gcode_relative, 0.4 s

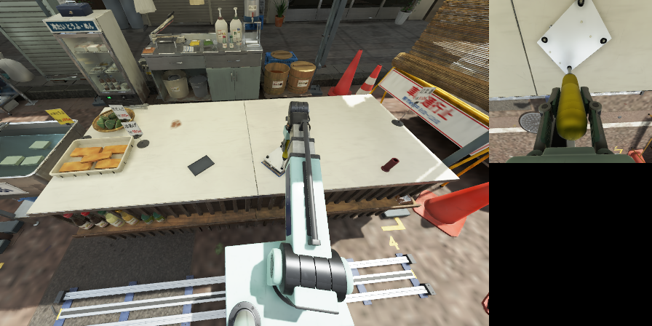R 590 -119 220, -2 -2 -100, -1 -100 2, 35. Base. Head -5 52. Camera 29 163 852, 61 -6 -79, -9 -100 0

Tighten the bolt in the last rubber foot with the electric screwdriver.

G91 G1 X0.0 Y0.0 Z0.0 A0.0 B0.0 C0.0 S0.0
